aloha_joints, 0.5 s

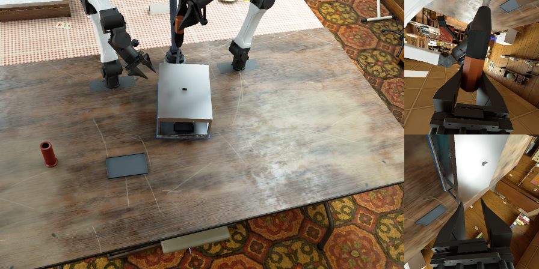R joints 9 -38 121 55 61 25, 250 -171 972, 50 57 -66, -10 79 60, 38. L joints 71 -18 89 39 90 0, 181 -47 1128, 30 -89 -34, 95 32 0, 34. Camera 1401 -410 2071, -58 25 -78, 29 95 9
[1.232, -0.306, 1.547, 0.677, 1.562, -0.007, 0.45, 0.158, -0.656, 2.120, 0.956, 1.070, 0.428, 0.51]

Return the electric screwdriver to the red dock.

[1.232, -0.306, 1.547, 0.677, 1.562, -0.007, 0.30, 0.297, -0.790, 2.169, 0.812, 1.159, 0.311, 0.60]
